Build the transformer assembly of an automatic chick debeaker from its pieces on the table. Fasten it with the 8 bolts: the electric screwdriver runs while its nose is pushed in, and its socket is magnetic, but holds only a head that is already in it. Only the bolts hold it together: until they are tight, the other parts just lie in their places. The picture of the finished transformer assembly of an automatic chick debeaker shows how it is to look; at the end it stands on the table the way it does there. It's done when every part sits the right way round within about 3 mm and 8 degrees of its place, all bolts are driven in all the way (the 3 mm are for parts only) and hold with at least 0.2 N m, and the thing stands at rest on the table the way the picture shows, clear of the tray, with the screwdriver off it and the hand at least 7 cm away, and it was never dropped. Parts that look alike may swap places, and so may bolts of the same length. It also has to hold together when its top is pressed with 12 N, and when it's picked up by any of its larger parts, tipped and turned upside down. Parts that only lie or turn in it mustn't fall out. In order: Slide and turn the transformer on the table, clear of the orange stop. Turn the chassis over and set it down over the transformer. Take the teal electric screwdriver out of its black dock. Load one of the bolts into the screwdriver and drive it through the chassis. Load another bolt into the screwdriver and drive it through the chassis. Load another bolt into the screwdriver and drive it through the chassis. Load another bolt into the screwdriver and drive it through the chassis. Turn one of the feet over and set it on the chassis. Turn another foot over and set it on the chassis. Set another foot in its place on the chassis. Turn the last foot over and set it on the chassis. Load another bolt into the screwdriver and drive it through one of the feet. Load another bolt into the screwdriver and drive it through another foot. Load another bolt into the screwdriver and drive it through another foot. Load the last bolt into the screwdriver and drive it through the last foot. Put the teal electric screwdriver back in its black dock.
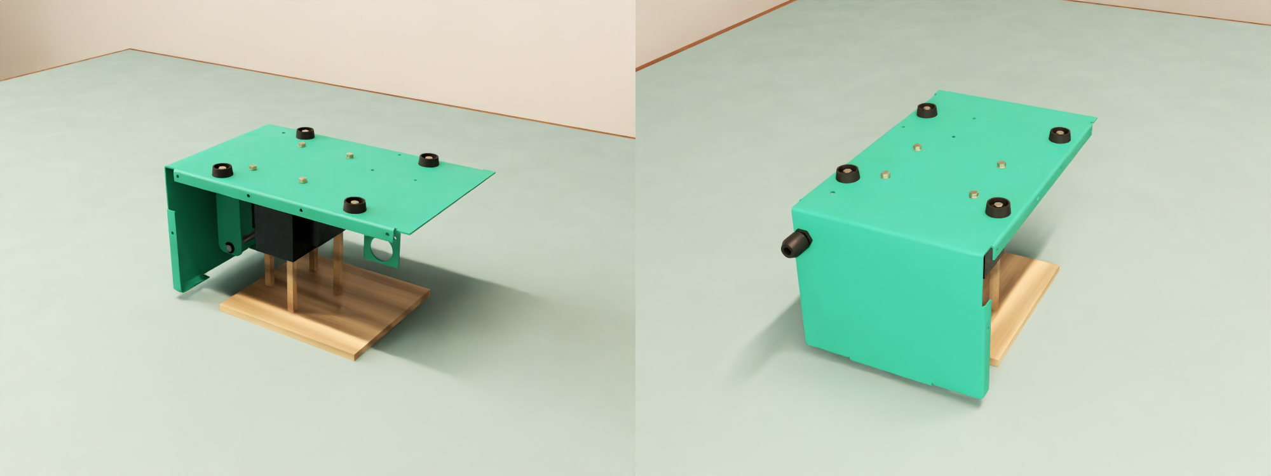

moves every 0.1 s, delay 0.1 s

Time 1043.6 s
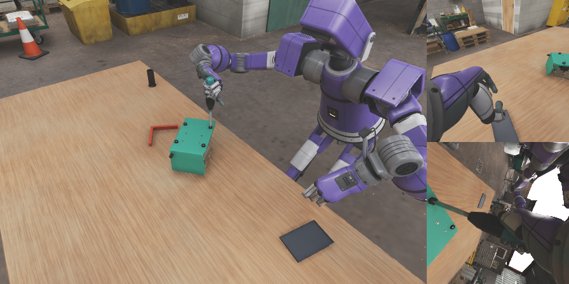C540 R491641471461536415592505460000t565596578i521531578m505527566r489524553e532648569 L567648368490590542591491541013t518473606i518434608m506456575r490460566e655645368

R500500500
R500500501
hold
R500500501
R500500500
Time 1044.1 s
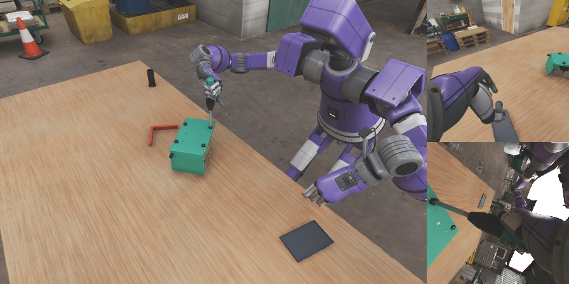C540 R491641471461536415592505460000t565596578i521531578m505527566r489524553e532649569 L567648368490590542591491541013t518473606i518434608m506456575r490460566e655645368

hold
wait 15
R500500500
R500501500
R500501500
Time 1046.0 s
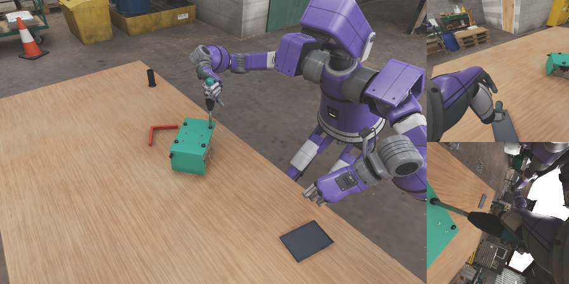C540 R491642471461536415592505460000t565596578i521531578m505527566r489524553e532649569 L567648368490590542591491541013t518473606i518434608m506456575r490460566e655645368

R500501500
R499501499
R498501499
R498501500
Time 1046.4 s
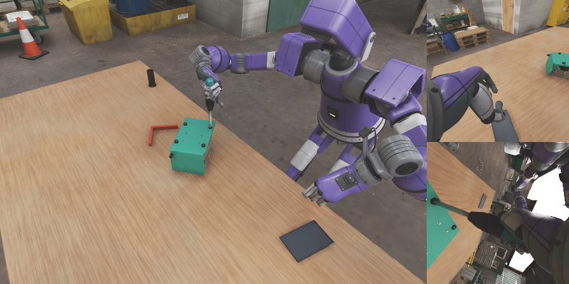C540 R491642471461536415592505460000t565596578i521531578m505527566r489524553e532649569 L567648368490590542591491541013t518473606i518434608m506456575r490460566e655645368

R498501501
hold
R500501500
R502501499
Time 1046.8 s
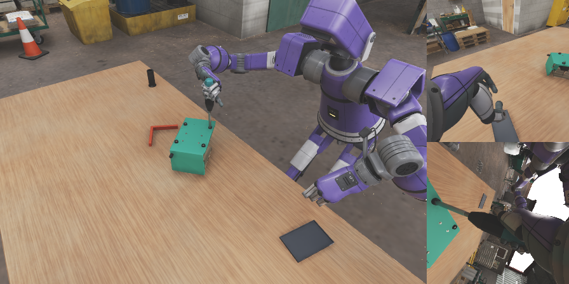C540 R490642471461537415592505460000t564596578i521531578m505527566r489524553e532649568 L567648368490590542591491541013t518473606i518434608m506456575r490460566e655645368

R503501498
R503501498
hold
R501500500
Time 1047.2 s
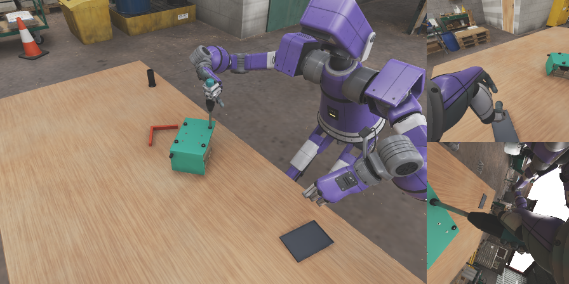C540 R491642471461537415592505460000t565596578i521531578m505527566r489524553e532649569 L567648368490590542591491541013t518473606i518434608m506456575r490460566e655645368

hold
R499501501
R498501502
R499501502
R500500502
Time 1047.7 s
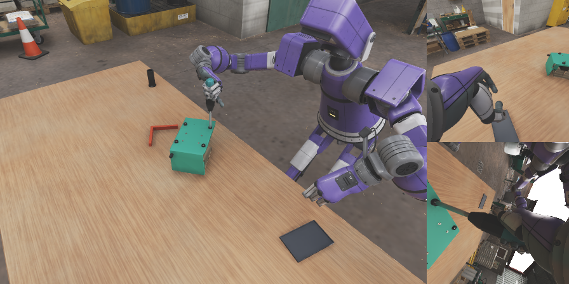C540 R491642471461537415592505460000t564596578i521531578m505527566r489524553e532649569 L567648368490590542591491541013t518473606i518434608m506456575r490460566e655645368

R500500501
hold
R499501498
hold
R500500498
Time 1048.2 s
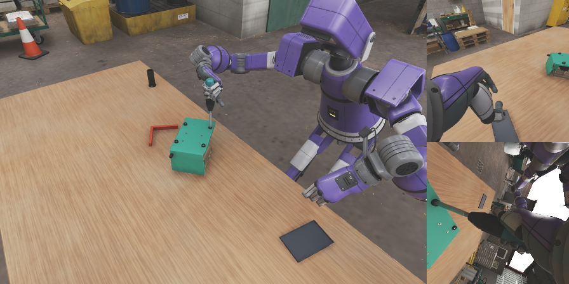C540 R491642471461537415592505460000t564596578i521531578m505527566r489524553e532649569 L567648368490590542591491541013t518473606i518434608m506456575r490460566e655645368

R500500499
hold
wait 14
R499500499
R498500498
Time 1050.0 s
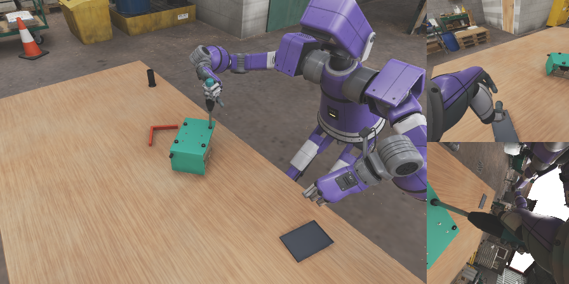C540 R491642471461537415592505460000t565596578i521531578m505527566r489524553e532649568 L567648368490590542591491541013t518473606i518434608m506456575r490460566e655645368

R498500498
hold
hold
R501500501
R502500502
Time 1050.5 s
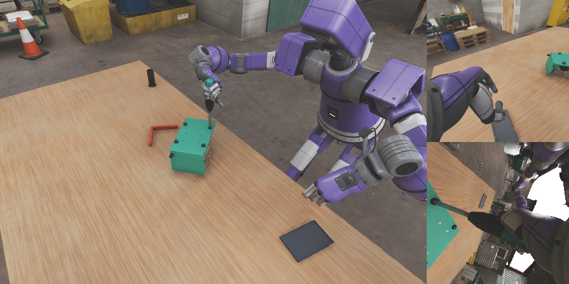C540 R491642471461537415592505460000t565596578i521531578m505527566r489524553e531649568 L567648368490590542591491541013t518473606i518434608m506456575r490460566e655645368

R503500502
R503500502e503499504
hold
hold
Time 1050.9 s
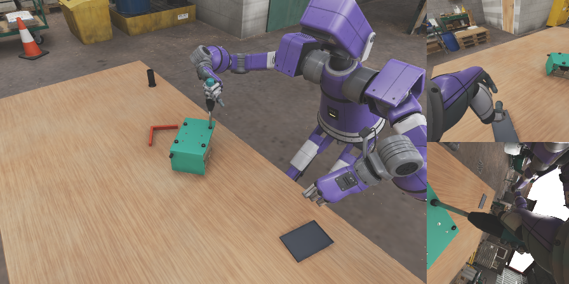C540 R492642471461536415592505460000t565596578i521531578m505527566r489524553e532649569 L567648368490590542591491541013t518473606i518434608m506456575r490460566e655645368

R498500500
R497500499
R496500499
hold
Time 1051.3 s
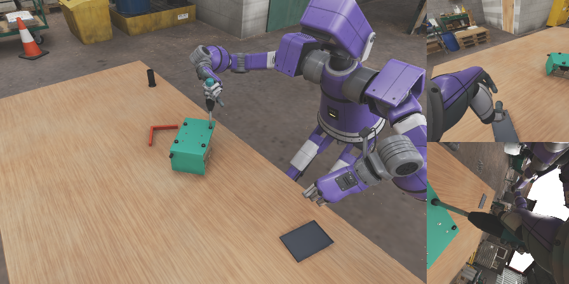C540 R491642471461536415592505460000t564596578i521531578m505527566r489524553e532649569 L567648368490590542591491541013t518473606i518434608m506456575r490460566e655645368

R498501500
R500501500
R501501500
R502501500
